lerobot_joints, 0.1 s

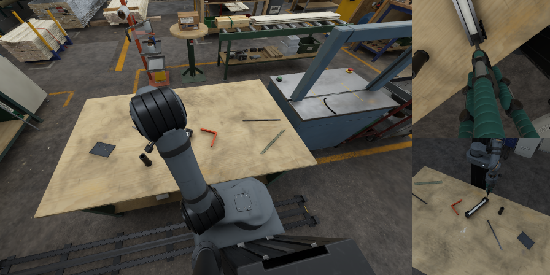R joints -88 67 26 110 -14 52 4, 382 276 218, -2 -1 -100, 5 -100 0, 31. Torso joints 797. Base. Camera 10 156 859, 55 -10 -83, -18 -98 0
{"j1.pos": -87.5, "j2.pos": 66.7, "j3.pos": 25.9, "j4.pos": 110.4, "j5.pos": -13.8, "j6.pos": 52.2, "j7.pos": 3.7, "grip.pos": 24, "t1.pos": 797.0, "forward.pos": 0.0, "left.pos": 0.0, "turn_left.pos": 0.0}

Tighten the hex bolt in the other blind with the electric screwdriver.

{"j1.pos": -87.5, "j2.pos": 66.6, "j3.pos": 25.8, "j4.pos": 110.4, "j5.pos": -13.9, "j6.pos": 52.4, "j7.pos": 3.7, "grip.pos": 0, "t1.pos": 797.1, "forward.pos": 0.0, "left.pos": 0.0, "turn_left.pos": 0.0}
